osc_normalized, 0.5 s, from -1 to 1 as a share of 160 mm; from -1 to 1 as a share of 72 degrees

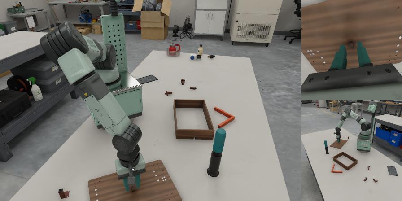R 458 -95 47, 0 0 -100, -14 -99 0, 30. Camera 920 -245 697, -76 39 -52, 46 89 -2

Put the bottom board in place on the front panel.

[-0.001, 0.001, -0.125, 0.000, 0.000, 0.000, 0.37]
